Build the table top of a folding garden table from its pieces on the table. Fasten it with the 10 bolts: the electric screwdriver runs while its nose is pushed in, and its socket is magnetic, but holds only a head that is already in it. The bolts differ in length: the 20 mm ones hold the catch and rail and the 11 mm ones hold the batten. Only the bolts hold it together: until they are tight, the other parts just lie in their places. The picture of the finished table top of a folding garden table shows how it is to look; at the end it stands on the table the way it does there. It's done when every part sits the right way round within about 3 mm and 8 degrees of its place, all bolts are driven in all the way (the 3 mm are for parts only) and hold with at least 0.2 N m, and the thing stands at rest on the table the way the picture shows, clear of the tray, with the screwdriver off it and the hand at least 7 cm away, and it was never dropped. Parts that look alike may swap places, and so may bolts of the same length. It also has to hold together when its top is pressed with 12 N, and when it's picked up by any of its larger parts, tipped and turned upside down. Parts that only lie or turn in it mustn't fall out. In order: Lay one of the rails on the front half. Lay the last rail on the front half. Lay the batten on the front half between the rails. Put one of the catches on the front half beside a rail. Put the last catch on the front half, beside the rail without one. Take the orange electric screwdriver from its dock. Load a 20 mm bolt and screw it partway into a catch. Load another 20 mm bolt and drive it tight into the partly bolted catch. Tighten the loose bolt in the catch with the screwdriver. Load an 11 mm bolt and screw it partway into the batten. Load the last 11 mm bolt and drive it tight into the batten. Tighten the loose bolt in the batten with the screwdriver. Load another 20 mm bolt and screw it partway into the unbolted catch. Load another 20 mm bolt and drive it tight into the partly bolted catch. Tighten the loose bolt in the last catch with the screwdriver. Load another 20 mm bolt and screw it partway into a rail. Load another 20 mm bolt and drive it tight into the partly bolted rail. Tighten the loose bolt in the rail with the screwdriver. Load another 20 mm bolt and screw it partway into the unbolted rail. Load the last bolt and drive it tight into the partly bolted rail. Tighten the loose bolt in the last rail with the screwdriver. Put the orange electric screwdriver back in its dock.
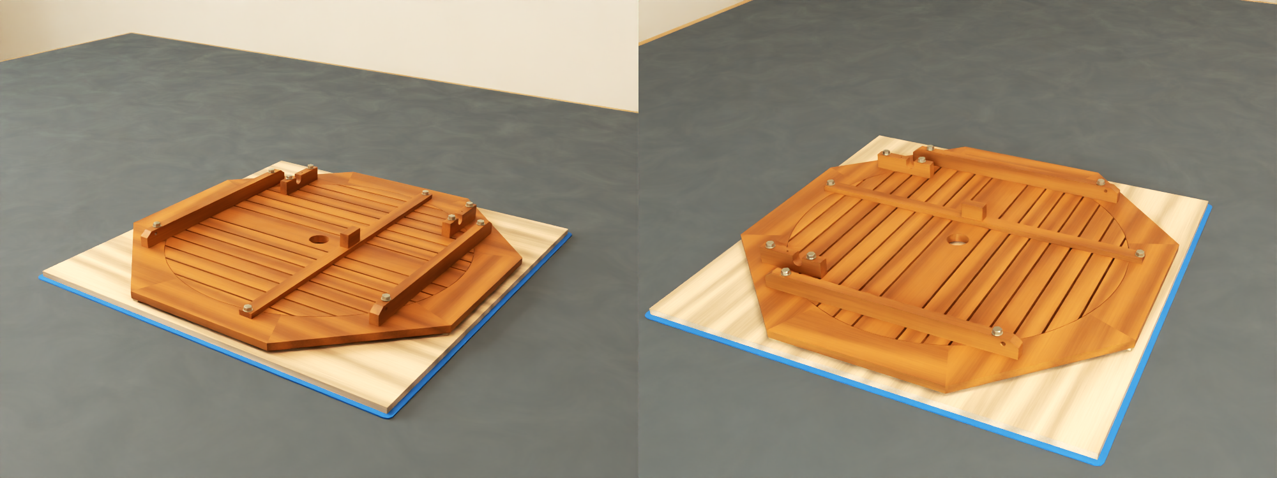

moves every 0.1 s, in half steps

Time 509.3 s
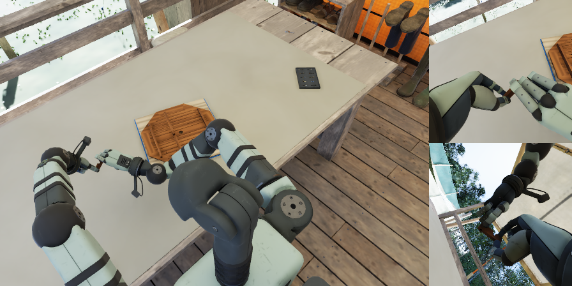C551 R392710405418535545454412485003t514527590i515548591m505538552r492536547e494675399 L388712396552585513574464443000t513467604i513451606m505463555r492466550e416639314

Lr500499499
hold
Li501508497
Lt501493497
Rt501506498
Li501507498
Lt501492498
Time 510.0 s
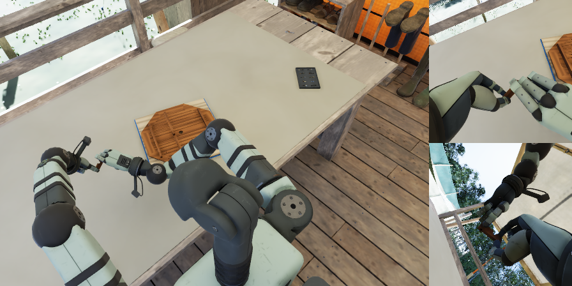C551 R392710405418535545454412485003t514527590i515548591m505538552r492536547e494675399 L388712396552585513574464443000t513468604i513452605m505462555r492465548e416639314

hold
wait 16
Lt501496499i501504499
Lt500501500i500501500
Li500499500
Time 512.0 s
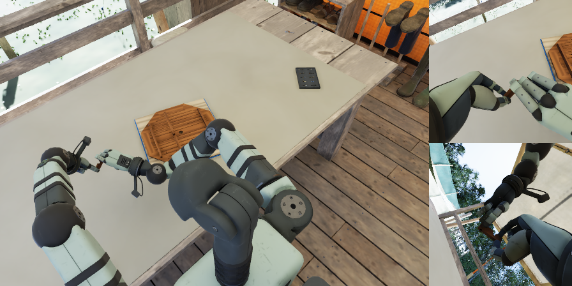C551 R392710405418535545454412485003t514527590i515548591m505538552r492536547e494675399 L388712396552585513574464443000t513468605i513451606m505462555r492465548e416639314

hold
Lt500501500i500499500
Li500498500
Lt500505500i499495500
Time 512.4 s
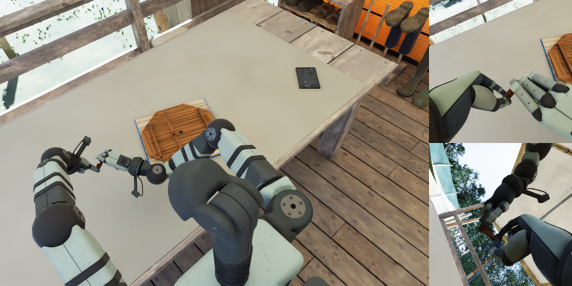C551 R392710405418535545454412485003t514527590i515548591m505538552r492536547e494675399 L388712396552585513574464443001t512470605i513450606m505462555r492465548e416639314

Lt500508500i499492500m500500502r500501503
Li499494500m500502504r500501504
Lm500502504r500501505
Lm500500502r500501504
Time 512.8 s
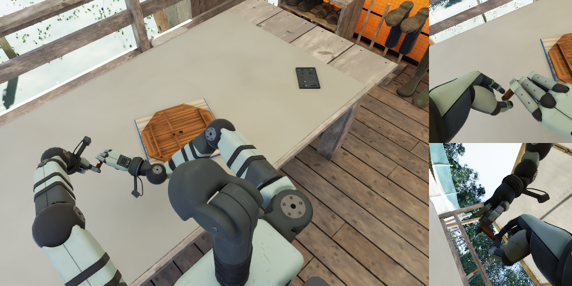C551 R392710405418535545454412485003t515527590i515548591m505538552r492536547e494675399 L388712396552585513574464443011t512477605i512443606m505464558r492466552e416639314

Lm500500502
Lm500500502r500500502
Li500501500m500500502
Lm500500502
hold
Lm500500502
Lm500499501
hold
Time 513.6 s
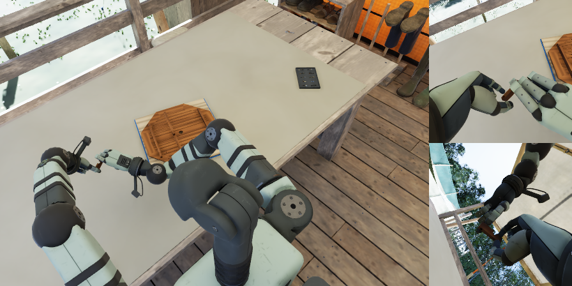C551 R392710405418535545454412485003t515527590i515548591m505538552r492536547e494675399 L388712396552585513574464443012t512478605i512443606m506463562r492466556e416639314

hold
hold
hold
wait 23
L502500500
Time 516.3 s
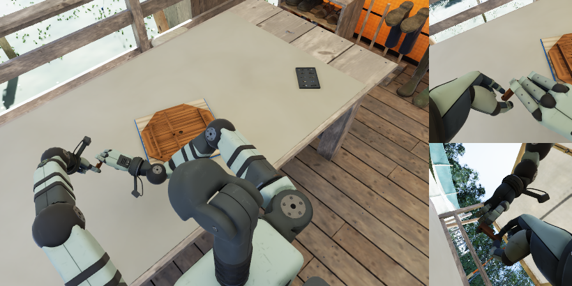C551 R392710405418535545454412485003t515527590i515548591m505538552r492536547e494675399 L388712396552585513574464443012t512478605i512443606m506463562r492466556e416639314

Lt500496500i500504500
Lt500493500i500507500
L500500498i501507500
Lt500493499i501508499
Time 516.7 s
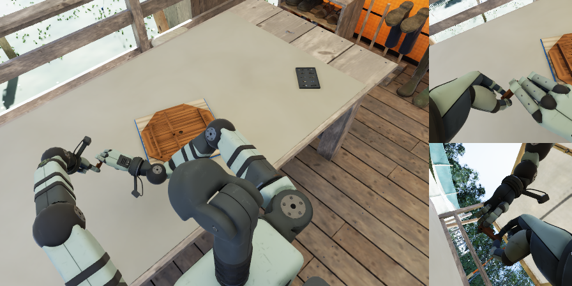C551 R392710405418535545454412485003t515527590i515548591m505538552r492536547e494675399 L388712396552585513574464443004t512472605i513449606m506463562r492466556e416639314

Lt500494499i501507499
Lt500494500i501506500
Lt501497499i501503499
Lt501493497i501507497m500500498r500500498
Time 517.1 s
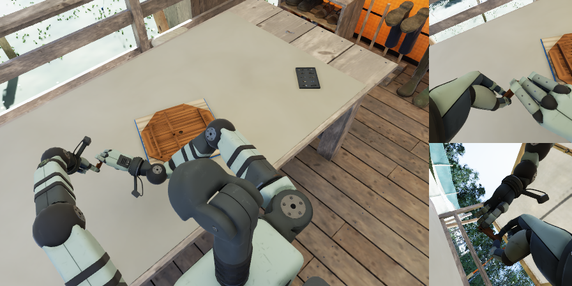C551 R392710405418535545454412485003t515527590i515548591m505538552r492536547e494675399 L388712396552585513574464443000t513470605i514453606m506463562r492466555e416639314

Lm500500497
Lt501491497i501509497r500500497
L502498498m500500497
Lr500500498
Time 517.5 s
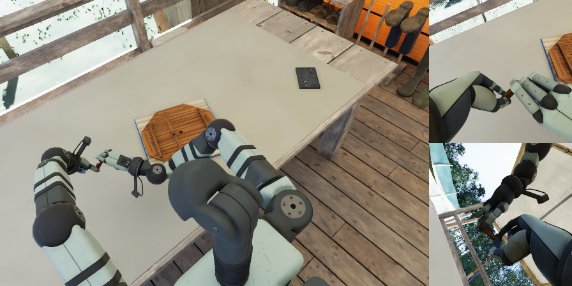C551 R392710405418535545454412485003t515527590i515548591m505538552r492536547e494675399 L388712396552585513574464443000t513469604i513453606m506463558r492466552e416639314

Lm500500497r500500498
Lr500500498
Lm500500497r500500498
Lr500499498
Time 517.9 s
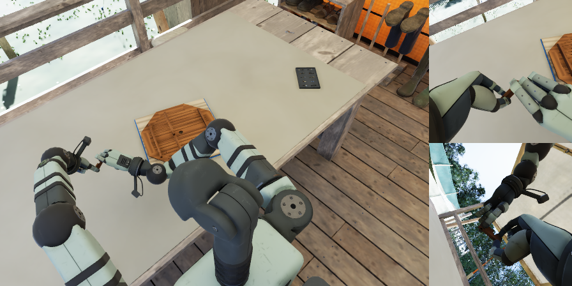C551 R392710405418535545454412485003t515527590i515548591m505538552r492536547e494675399 L388712396552585513574464443000t513469604i513454606m506463555r492466550e416639314

hold
Lr500499499
Lr500499499
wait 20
Lt501492498
hold
hold
hold
hold
hold
hold
hold
hold
hold
hold
hold
hold
hold
Rt501505498i501495497
Rt500502499i500498499
Rt500499500i500501500
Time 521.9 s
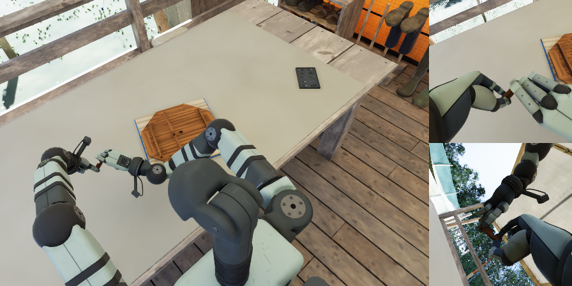C551 R392710405418535545454412485003t515527590i515548591m505538552r492536547e494675399 L388712396552585513574464443000t513469605i514454606m506463554r492464548e416639314

hold
Rt500499500i500501500
Rt500498500i500501500
Rt500497500i500503500
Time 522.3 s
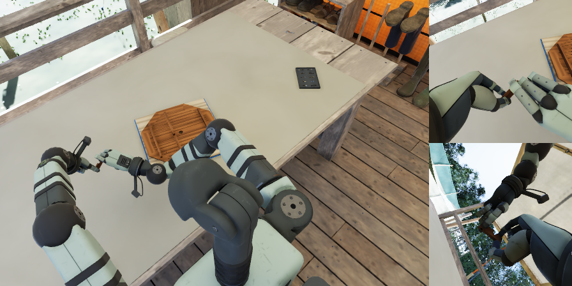C551 R392710405418535545454412485006t515526590i515550592m505538552r492536547e494675399 L388712396552585513574464443000t513469605i514454606m506463554r492464548e416639314

Rt500494501i499508500m500499502r500499502
Rt499493500i498509500m500500505r500499504
Rt499496500i499507500m500500505r500499504
Rm500500505r500499505
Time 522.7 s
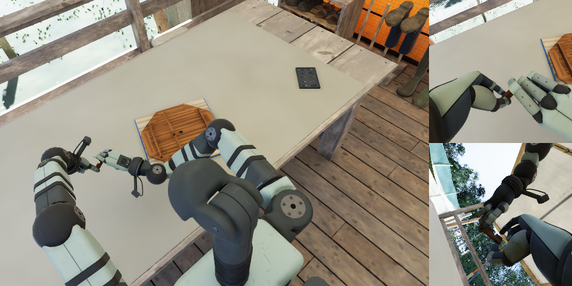C551 R392710405418535545454412485016t514519591i514558592m505538557r492535550e494675399 L388712396552585513574464443000t513469605i514454606m506463554r492464548e416639314

Rm500500504r500499504
Rm500499504r500499504
R506496497m500499503
R513494492
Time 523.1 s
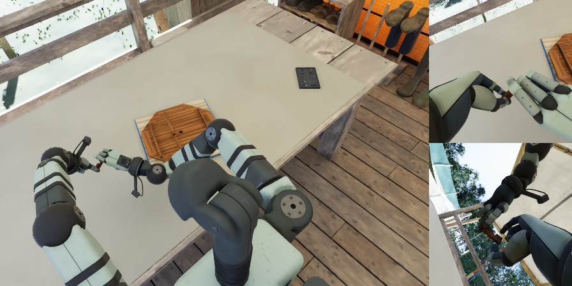C551 R392710404418535545454412485016t514519591i514560592m505537562r492534555e494675399 L388712396552585513574464443000t513469605i514454606m506463554r492464548e416639314

R526490485
R537484481e519490510
R541480477
R541480477
